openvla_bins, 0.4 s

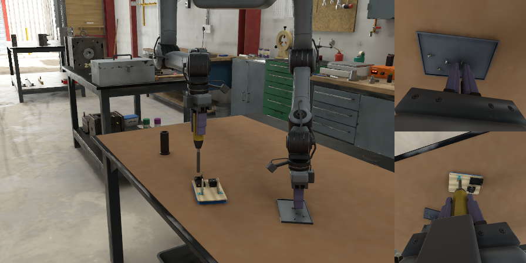R 3 -6 1208, 0 95 30, -43 -27 86, 32. L 327 232 1192, 6 96 28, 18 -28 94, 10. Base. Camera 594, 1 -96 -29

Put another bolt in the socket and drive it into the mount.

128 128 128 128 128 128 0 128 135 130 127 129 129 27 128 128 128
